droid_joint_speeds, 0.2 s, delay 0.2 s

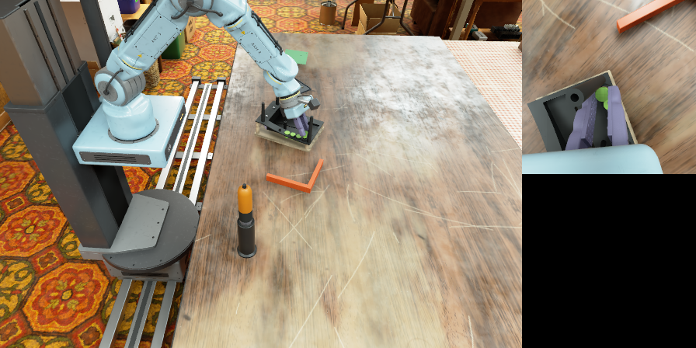R joints 18 39 26 110 -91 39 -88, 618 -56 828, 40 -30 -87, -55 -84 4, 15. Torso joints 430. Base. Camera 550 -967 1508, -5 72 -69, 100 7 0

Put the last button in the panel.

[-0.03, 0.05, -0.04, 0.00, -0.08, -0.02, 0.10, 0.86, 0.000, 0.000, 0.000, 0.00]
